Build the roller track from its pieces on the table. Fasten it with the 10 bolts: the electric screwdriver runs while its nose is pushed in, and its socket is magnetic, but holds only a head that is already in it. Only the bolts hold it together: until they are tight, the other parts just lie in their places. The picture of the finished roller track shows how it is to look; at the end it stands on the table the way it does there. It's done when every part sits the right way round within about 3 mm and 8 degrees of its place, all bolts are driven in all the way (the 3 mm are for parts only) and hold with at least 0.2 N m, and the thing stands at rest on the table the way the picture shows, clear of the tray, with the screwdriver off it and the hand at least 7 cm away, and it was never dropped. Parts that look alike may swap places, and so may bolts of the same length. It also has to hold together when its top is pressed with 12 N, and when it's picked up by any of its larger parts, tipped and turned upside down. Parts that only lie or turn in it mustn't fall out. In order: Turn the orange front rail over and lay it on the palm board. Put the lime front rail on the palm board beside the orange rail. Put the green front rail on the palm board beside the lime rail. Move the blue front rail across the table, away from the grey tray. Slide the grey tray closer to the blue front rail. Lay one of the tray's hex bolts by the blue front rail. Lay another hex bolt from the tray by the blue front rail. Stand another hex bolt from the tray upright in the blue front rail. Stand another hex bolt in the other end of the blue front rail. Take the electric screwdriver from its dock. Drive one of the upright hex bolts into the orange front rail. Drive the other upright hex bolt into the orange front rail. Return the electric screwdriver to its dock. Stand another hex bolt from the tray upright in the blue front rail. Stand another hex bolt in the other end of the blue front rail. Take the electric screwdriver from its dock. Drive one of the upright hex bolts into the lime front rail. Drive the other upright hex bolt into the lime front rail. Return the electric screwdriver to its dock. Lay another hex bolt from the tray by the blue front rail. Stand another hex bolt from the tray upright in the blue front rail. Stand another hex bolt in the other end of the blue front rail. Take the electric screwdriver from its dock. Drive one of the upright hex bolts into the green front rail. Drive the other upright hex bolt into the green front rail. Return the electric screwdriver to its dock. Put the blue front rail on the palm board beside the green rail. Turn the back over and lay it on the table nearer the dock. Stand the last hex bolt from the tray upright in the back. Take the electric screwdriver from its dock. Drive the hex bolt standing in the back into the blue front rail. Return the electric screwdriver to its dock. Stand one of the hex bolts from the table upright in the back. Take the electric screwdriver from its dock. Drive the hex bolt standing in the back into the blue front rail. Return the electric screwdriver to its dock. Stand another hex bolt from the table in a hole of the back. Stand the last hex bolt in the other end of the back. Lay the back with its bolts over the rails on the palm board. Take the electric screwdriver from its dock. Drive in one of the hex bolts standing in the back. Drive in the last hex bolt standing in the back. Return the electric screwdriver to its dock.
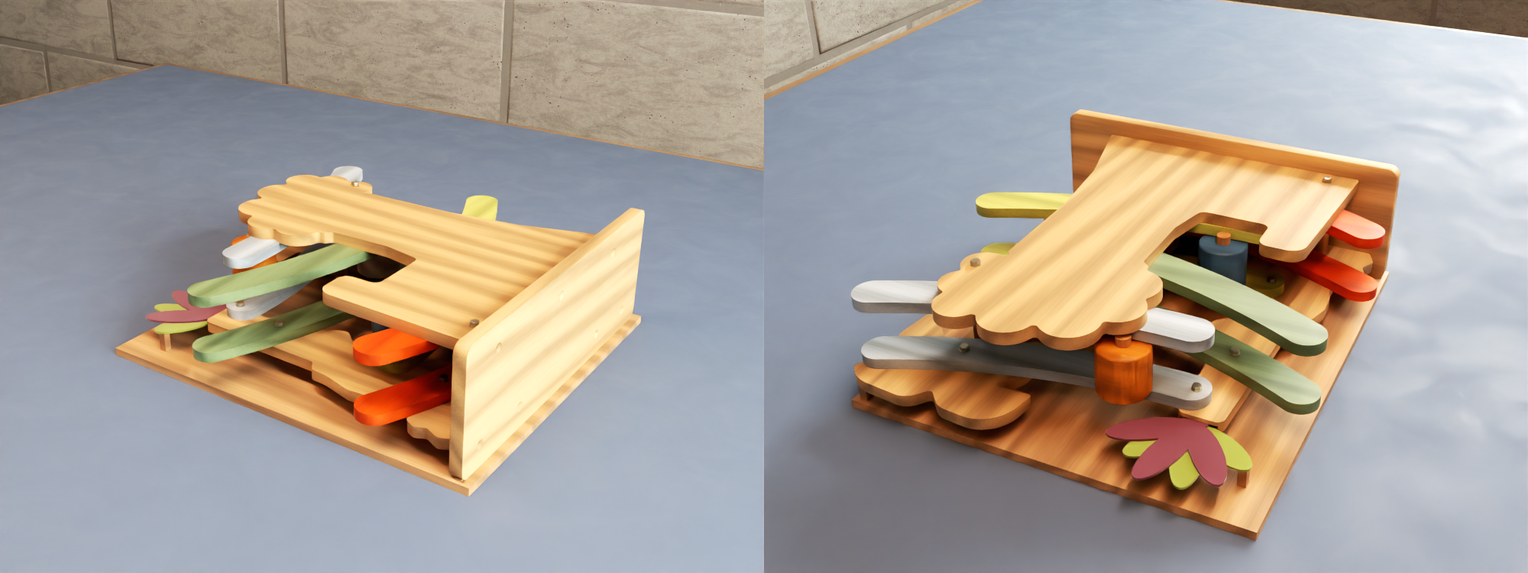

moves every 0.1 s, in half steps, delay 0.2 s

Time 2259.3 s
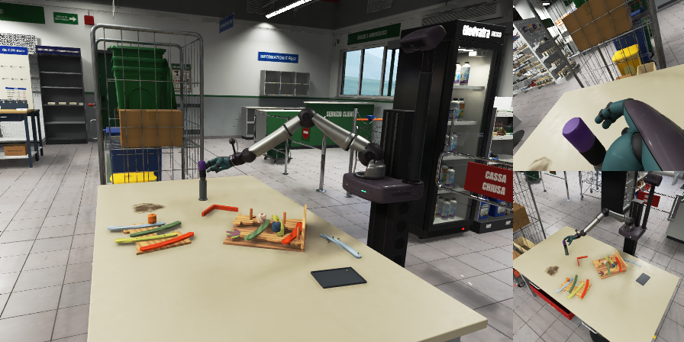C513 R435601707419547465462502592071t515504624i523590625m506590625r490540566l479539559e563531691

R463496483
R472498484499502497500
R482496488
hold
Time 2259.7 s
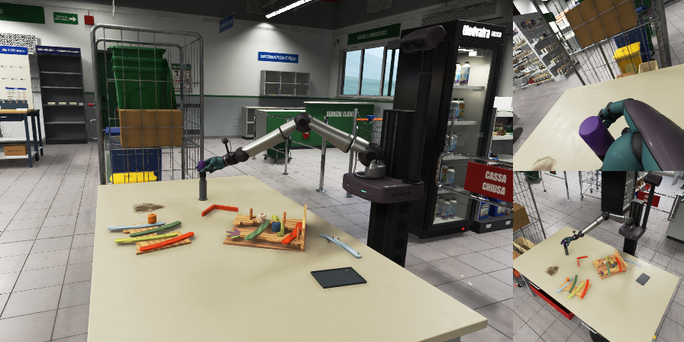C513 R429601705420548465462503592071t515504624i523590625m506590625r490540566l479539559e558535683

R499496497500500500500
Rr500500501
Rt500512500i501489500m500489500
Rt500513500i501488500m500488500
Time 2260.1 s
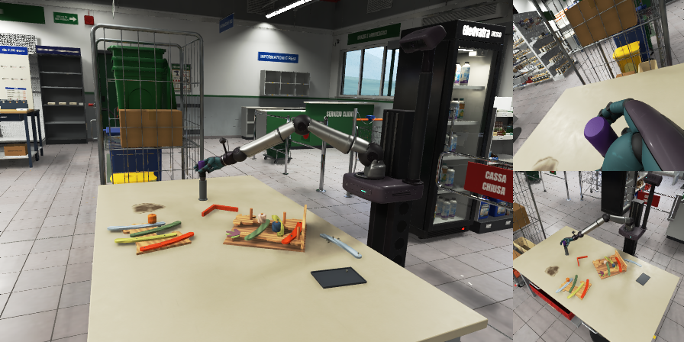C513 R427601704420549466462504593071t515504624i523590625m506590625r490540565l479539559e556537677

Rt500501500i500498500m500496500
Rt500505500i499498500m500498500r501500500l500500499
Rt500509499i499496499m500496499r500500498l500500498
Rt501515498i500492499m500493499r500500497l501500497
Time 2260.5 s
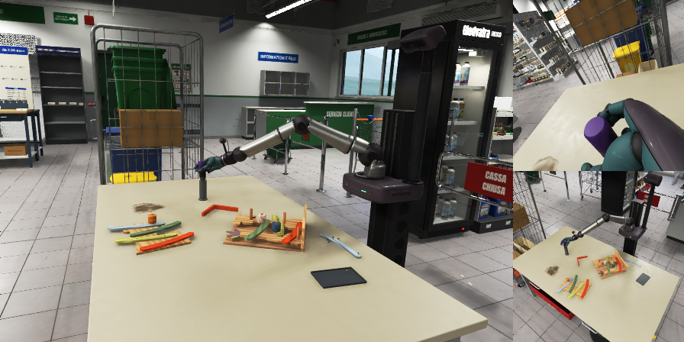C513 R427601704420549466462503593055t515512624i524582625m506581625r490540565l479539559e556537677

Rt501512498i500493499m500494499r500500497
Rt500496501i501500501m500500501r500500502l500500502
Rt499499502i500497501m500497501r500500504
Ri500497501m500497501
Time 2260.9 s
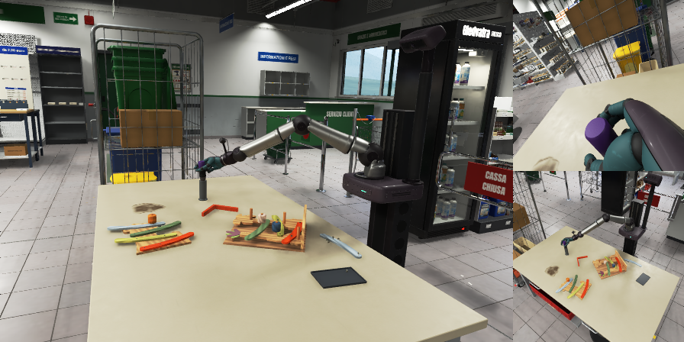C513 R427601704420549466462503593034t516525623i523574625m506575624r490540562l480539557e556537677

Ri500495500m500495500
Rt500502500i500498500m500499500
Rt500507498i500496499m500497499r500501500l500500499
Rt500501500i500498500m500498500r500500502l500500501
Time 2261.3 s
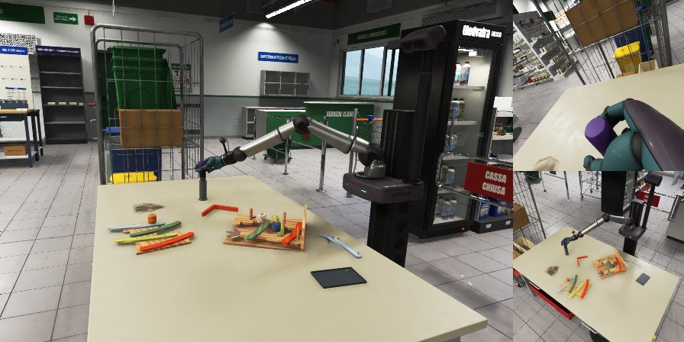C513 R427601704420549466462503593032t515524625i524571625m506571625r490540565l479539559e556537676

Rt500504500i500495500m500496500l500500501
Rm500496501r500500502l500500501
Rt500504500i500495500m500496500
Rt500504500i500495500m500495500r500500501
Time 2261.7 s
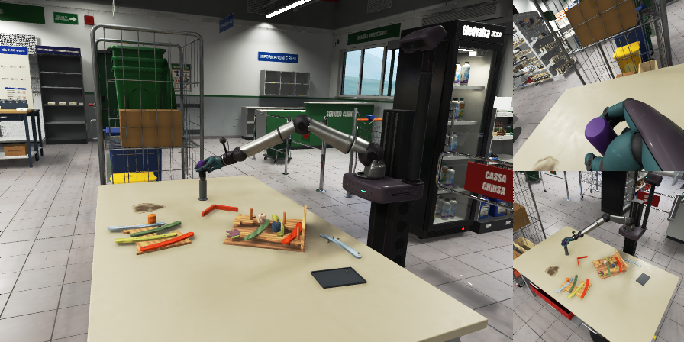C513 R427601704420549466462503593024t515528624i524566625m506567625r490540565l479539560e556537676

Rt500504500i500495500m500495500
Rt500504500i500495500m500495500
Rt500504500i500495500m500495500
Rt500504500i500495500m500495500
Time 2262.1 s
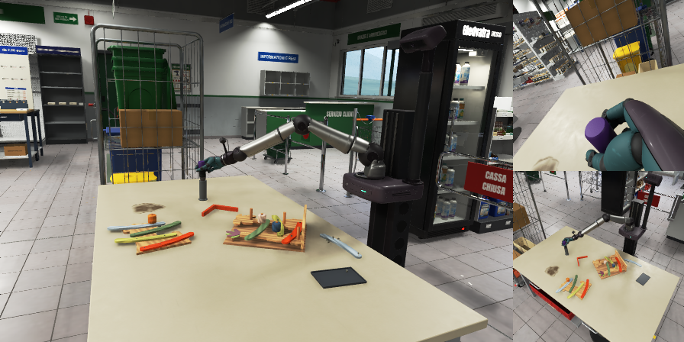C513 R427601704420549466462503593013t515533624i524561625m506561625r490540565l479539560e556537676

Rt500500499i500499500m500499500
Rt500505498i499497498m500498498r500500501l500500499
Rt501510497i499494498m500497498r500501498l500500497
Rt501513496i499493497m500495497r500500497l501500497
Rm500495498r500500497
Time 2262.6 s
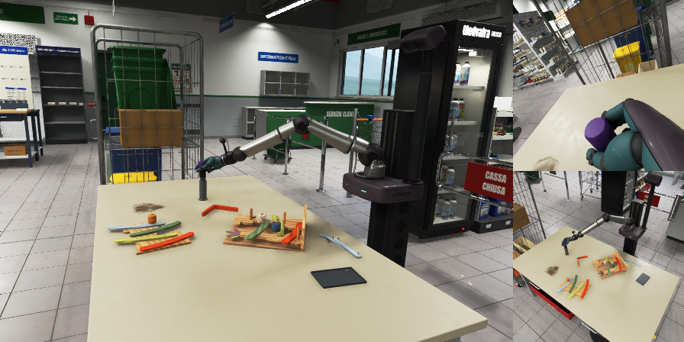C513 R427601704420549466462503593010t515534624i524559626m506559626r490540565l479539560e556537676

Rr500500497l501501497
Rt500509497i499497499r500500497
Rl500500498
Ri499496499r500501497l500500498
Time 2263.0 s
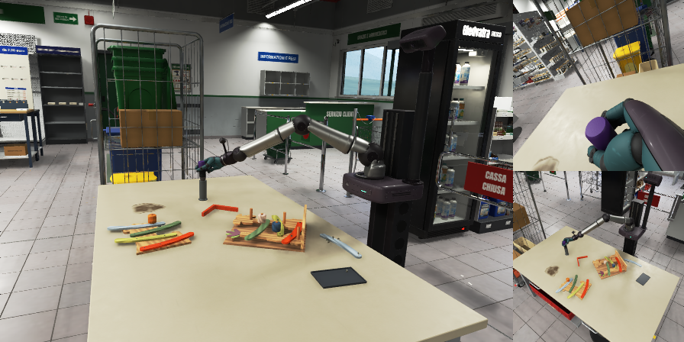C513 R427601704420549465462503593005t516537623i524556624m506558625r490541561l479540556e556537677

Rt501508498l500500498
Rr500501497l500501498
Rl500501498
Rr499501498
R502496501l500501499
R502490501r499501499
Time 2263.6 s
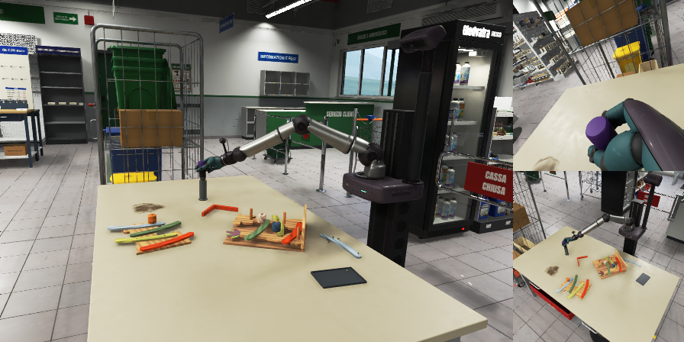C513 R427601704420549466462503593005t515537623i523557624m506558625r490542556l479541551e556537677

R502478501
R502460501r500501500
R503440499
R504424498m499496498
R504416498
